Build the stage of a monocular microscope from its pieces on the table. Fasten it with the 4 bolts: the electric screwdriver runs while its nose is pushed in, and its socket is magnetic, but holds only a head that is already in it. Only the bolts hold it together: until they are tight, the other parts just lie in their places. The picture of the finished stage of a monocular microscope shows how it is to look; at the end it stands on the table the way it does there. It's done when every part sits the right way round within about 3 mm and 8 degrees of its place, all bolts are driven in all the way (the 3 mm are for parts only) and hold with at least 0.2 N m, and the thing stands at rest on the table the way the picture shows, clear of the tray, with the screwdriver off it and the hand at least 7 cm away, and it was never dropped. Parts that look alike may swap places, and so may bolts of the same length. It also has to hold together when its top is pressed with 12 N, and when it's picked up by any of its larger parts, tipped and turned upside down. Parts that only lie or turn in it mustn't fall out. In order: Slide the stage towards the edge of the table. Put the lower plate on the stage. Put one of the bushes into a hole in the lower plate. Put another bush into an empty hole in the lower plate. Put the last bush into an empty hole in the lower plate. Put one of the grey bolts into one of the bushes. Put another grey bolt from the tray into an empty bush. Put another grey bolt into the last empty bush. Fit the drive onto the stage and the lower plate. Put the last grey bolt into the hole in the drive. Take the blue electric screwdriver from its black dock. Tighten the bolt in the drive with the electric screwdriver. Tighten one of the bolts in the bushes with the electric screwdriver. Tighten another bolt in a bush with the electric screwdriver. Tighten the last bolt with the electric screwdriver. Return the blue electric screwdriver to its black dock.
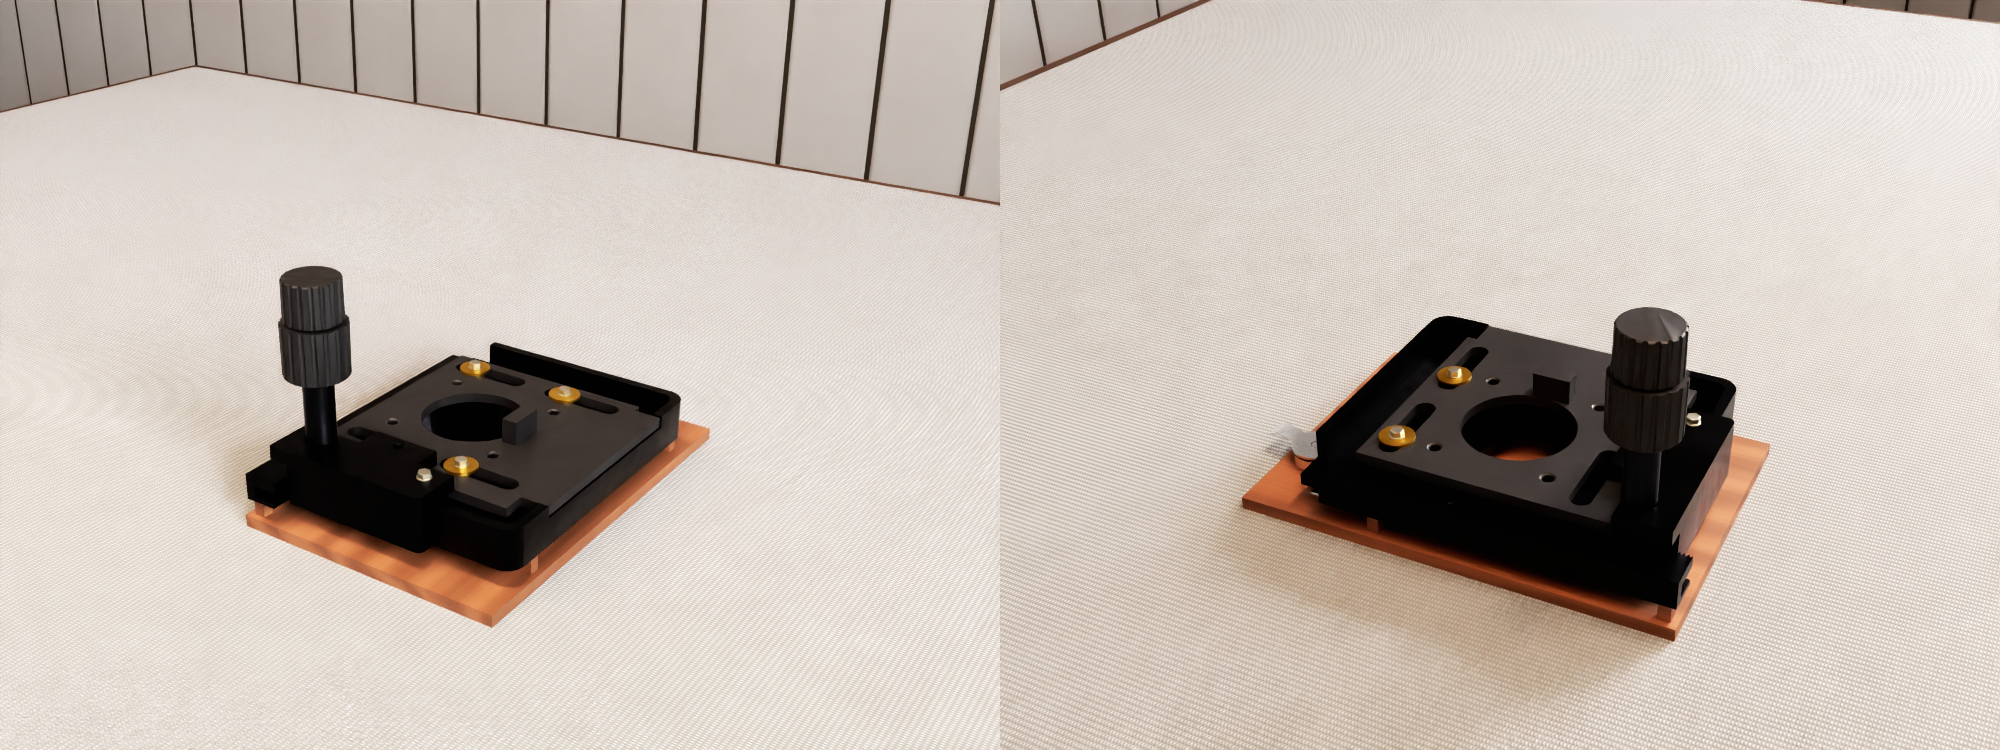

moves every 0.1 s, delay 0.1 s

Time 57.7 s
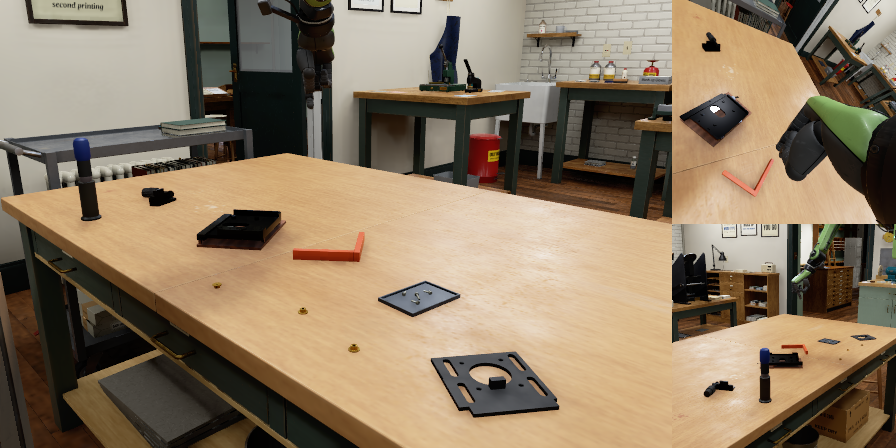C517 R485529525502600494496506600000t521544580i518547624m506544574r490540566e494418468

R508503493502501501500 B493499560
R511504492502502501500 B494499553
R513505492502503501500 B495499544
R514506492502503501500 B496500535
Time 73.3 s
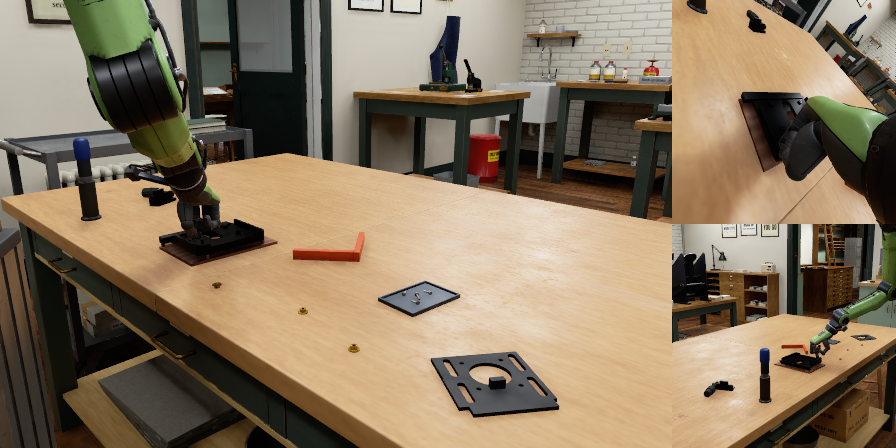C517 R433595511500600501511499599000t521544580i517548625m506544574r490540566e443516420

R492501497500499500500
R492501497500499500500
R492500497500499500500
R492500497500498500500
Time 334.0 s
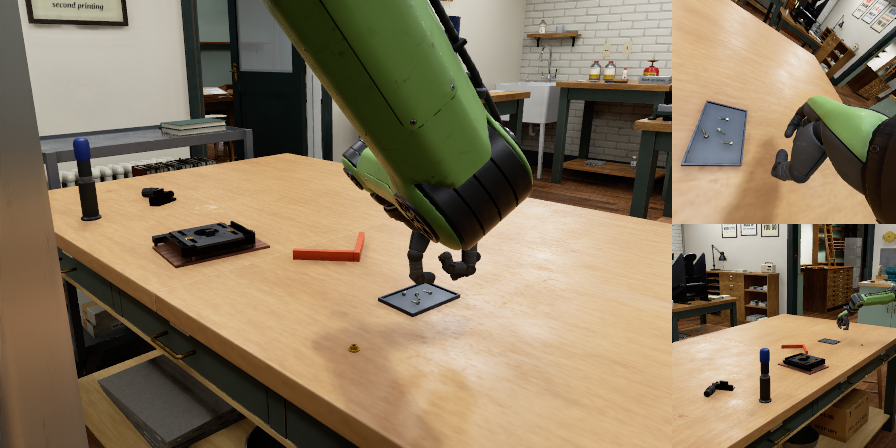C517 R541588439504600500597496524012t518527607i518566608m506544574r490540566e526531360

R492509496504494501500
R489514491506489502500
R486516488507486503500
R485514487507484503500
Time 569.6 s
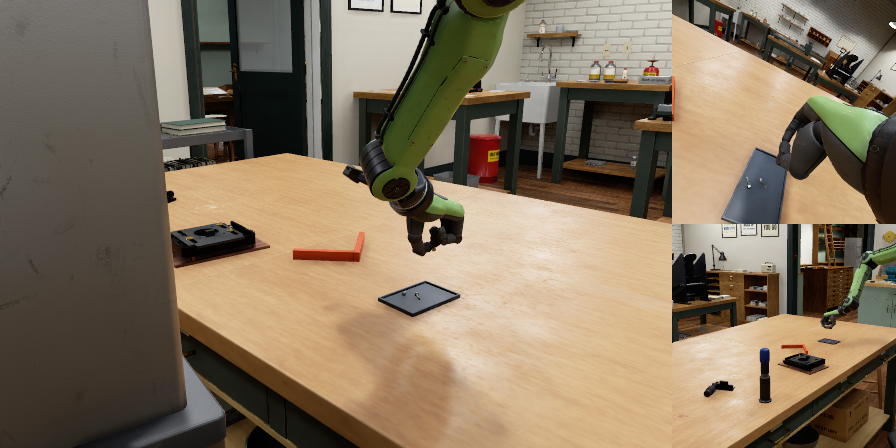C517 R541585467507596526578479558000t518541606i519554607m506543571r490541563e539485402

R493500505500499500500 B510500516
R484500513500497500500 B519500529
R476500519500495499500 B526501542
R471500520500495499500 B533502554
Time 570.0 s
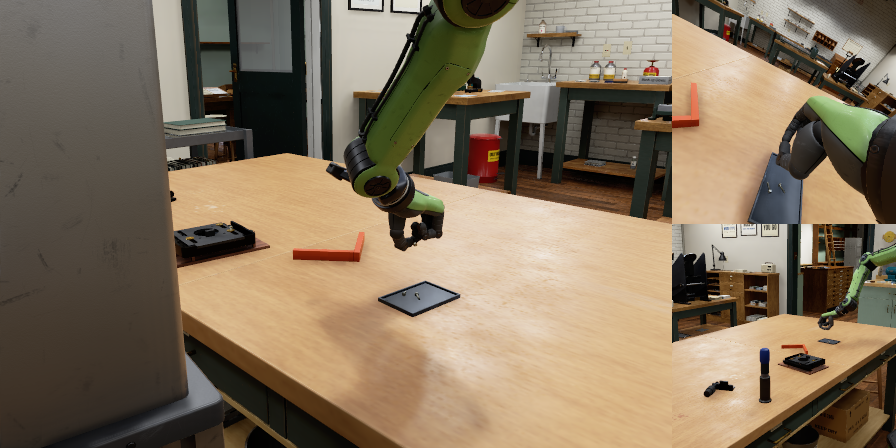C517 R521585484504596527571479567000t518541606i519554607m506543571r490541563e530491413

R471499518500495500500 B539502562
R475499513500495500500 B543503567
R480499510500496500500 B546503574
R483498508500497500500 B549504578
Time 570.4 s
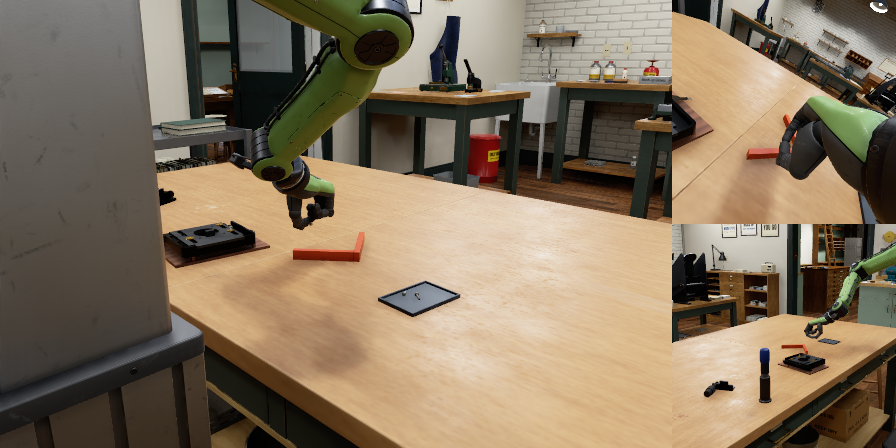C517 R475585512498596527553479582000t518541606i519554607m506543571r490541563e499500441

R487499504500498500500 B550504578
R492498502 B549504576
R499498499 B546503572
R505498498 B543503568
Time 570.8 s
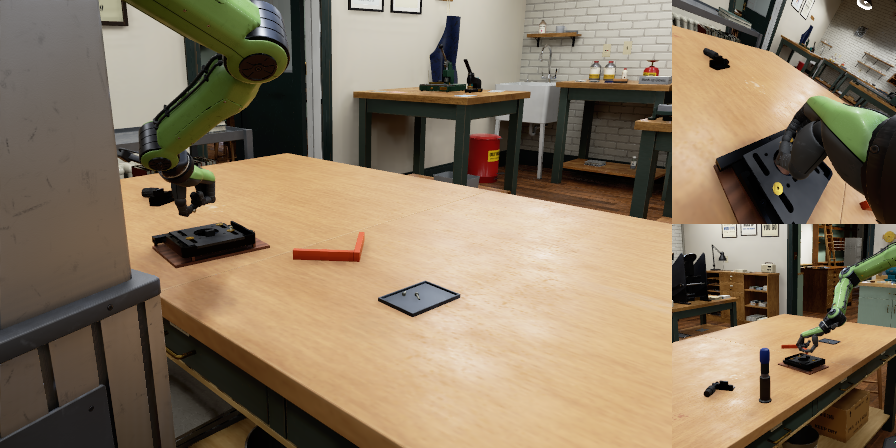C517 R414585534491596525531479593000t518541606i519554607m506543571r490541563e459503468

R511499498500501501500 B539503561
R515499499500502501500 B533502552
R521499499501504500500 B526501540
R527499499501505500500 B519501529
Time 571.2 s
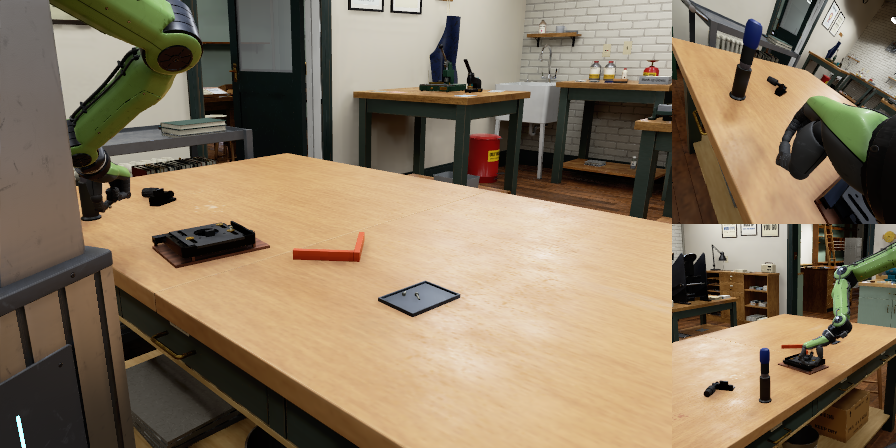C517 R375585540487596523517479596000t518541606i519554607m506543571r490541563e429497483

R531499500500505500500 B511501517
R532500500500505500500
R530500500500505500500
R522500500500504500500
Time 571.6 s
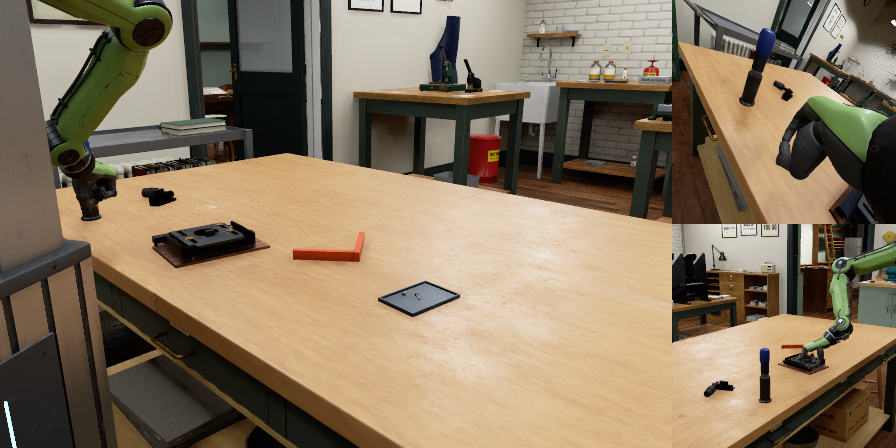C517 R377585541488596524520478596000t518541606i519554607m506543571r490541563e423488489

R512500500
hold
R501501499
hold
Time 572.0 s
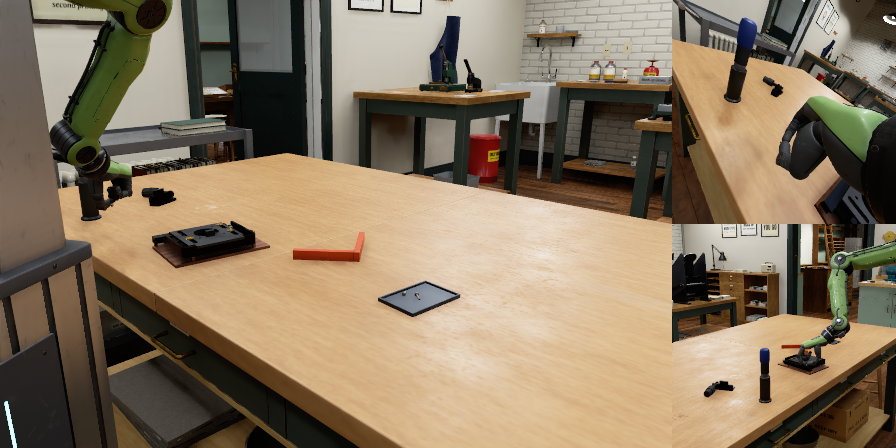C517 R381585541488596525522478595000t518541606i519554607m506543571r490541563e422485490

R502500499
hold
hold
B500500500
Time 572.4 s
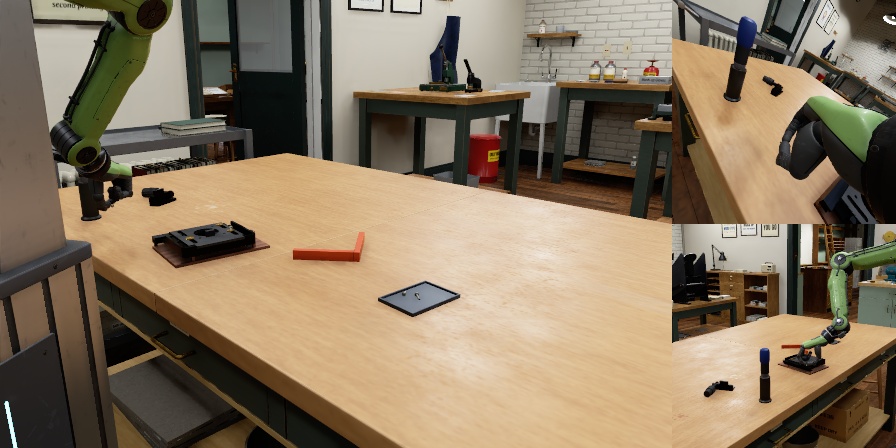C517 R382585541489596524522478595000t518541606i519554607m506543571r490541563e422485490

hold
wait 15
R501500500
R506503497500500497500
R512506494501500492500
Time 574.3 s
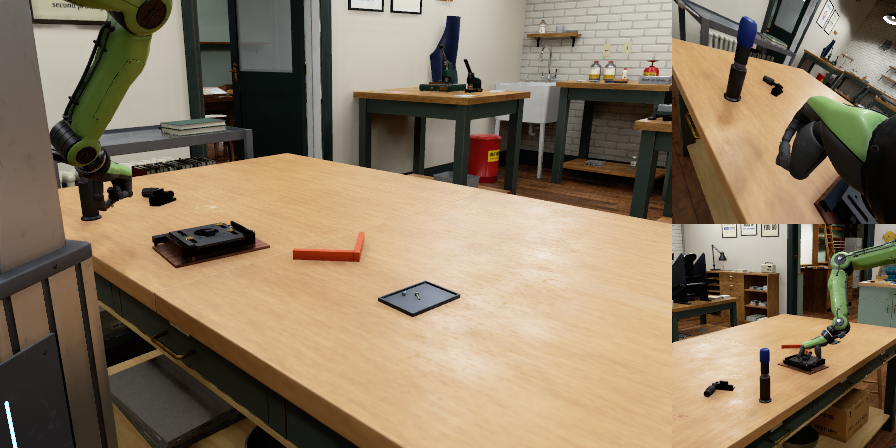C517 R382585541489596524522478595000t518541606i519554607m506543571r490541563e423486489

R518508491501501487500
R521508490501501484500
R522505490500500482500
R521502491500500481500
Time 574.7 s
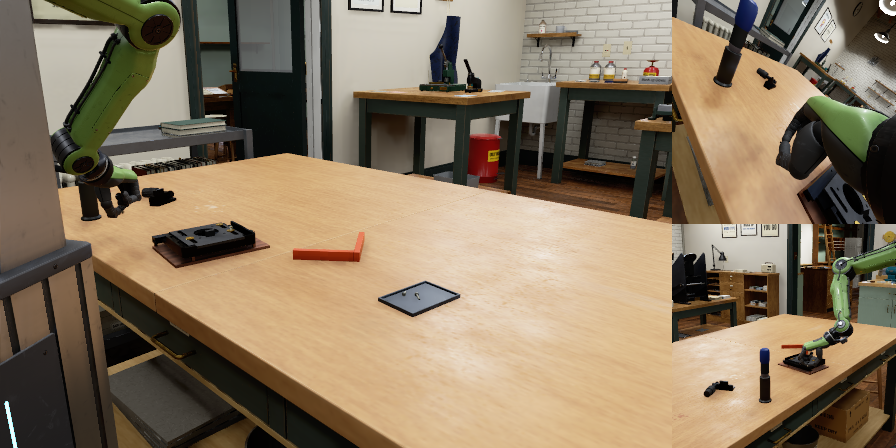C517 R392589536512596526517472595000t518541606i519554607m506543571r490541563e428493484

R519500492500500481500
R518499493499500481500
R519497495499501481500
R520497497498502481500
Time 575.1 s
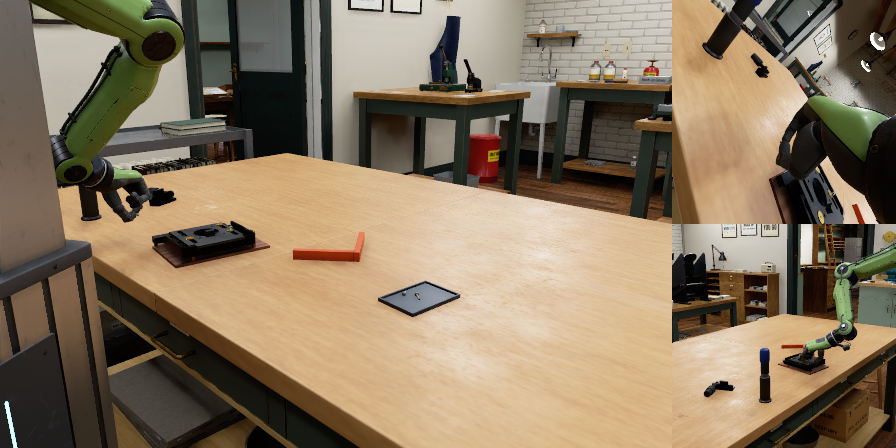C517 R400588534535590525510470595000t518541606i519554607m506543571r490541563e429499480

R520496496498503482500
R521496495497504482500
R522495494496504482500
R521496492495505483500
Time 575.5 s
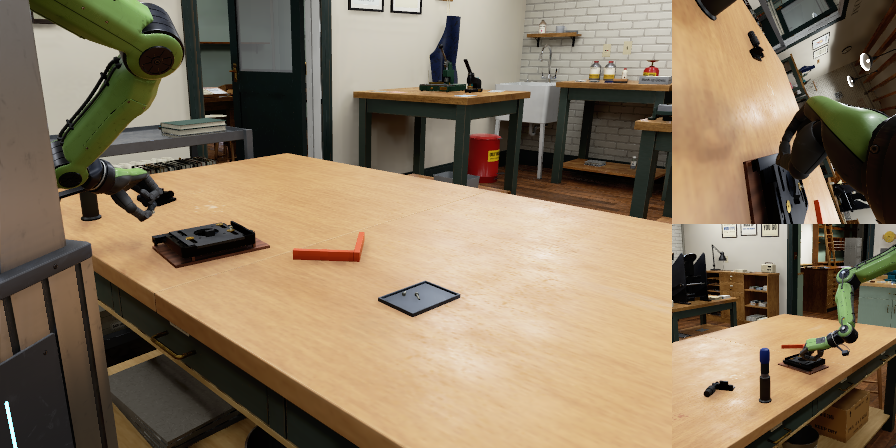C517 R410586532559578520506471596000t518541606i519554607m506543571r490541563e429504478

R521498491495506483500
R522500490494508484500
R522502489493508485500
R522504486492509486500
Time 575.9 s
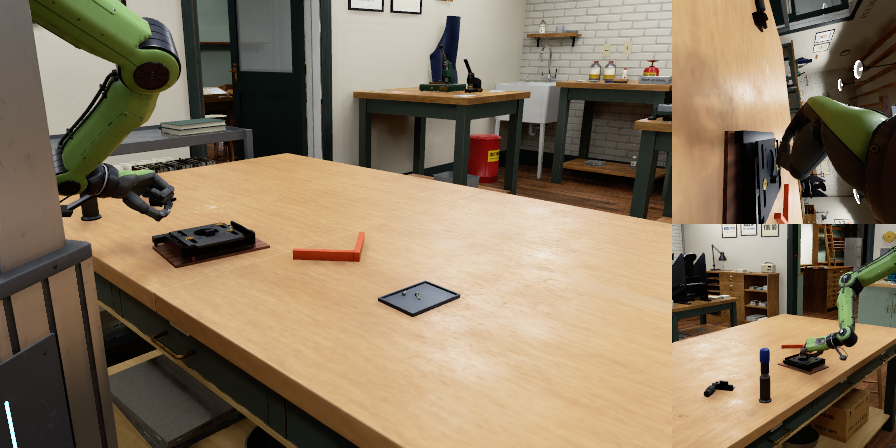C517 R420585527577563507510478597000t518541606i519554607m506543571r490541563e428510474

R522507484491510486500
R521510483490510488500
R516512487492509492500
R510511492495508496500
